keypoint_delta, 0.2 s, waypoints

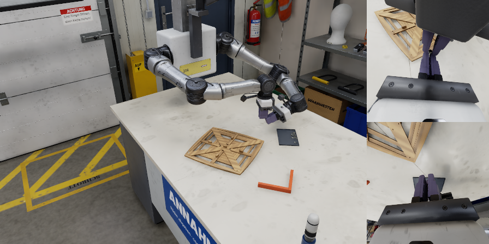R 351 762 1321, 0 100 1, -5 -1 100, 6. L 380 793 1325, -90 39 -21, -23 -1 97, 2. Base. Camera 896, -3 51 86, 100 6 0

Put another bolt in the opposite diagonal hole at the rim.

R499499500500500506501500494 L500500500497500511502500489 B500500500
